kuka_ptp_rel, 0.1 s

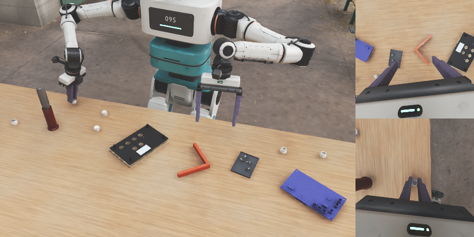R joints 61 73 -79 114 -117 89 -46, 376 -420 33, 0 -28 -96, -100 0 0, 19. L joints 84 69 -74 123 -99 94 -114, 429 312 194, 24 6 -97, 24 -97 0, 120. Torso joints 334. Base. Camera 1254 525 893, -71 -31 -64, -41 91 1

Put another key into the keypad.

R: PTP_REL {A1 0.76, A2 -0.20, A3 0.57, A4 0.94, A5 0.55, A6 1.26, A7 -0.39}
R: GRIP(0.0)
L: PTP_REL {A1 -0.82, A2 1.92, A3 -0.24, A4 0.44, A5 -0.47, A6 0.33, A7 3.48}
L: GRIP(89.2)
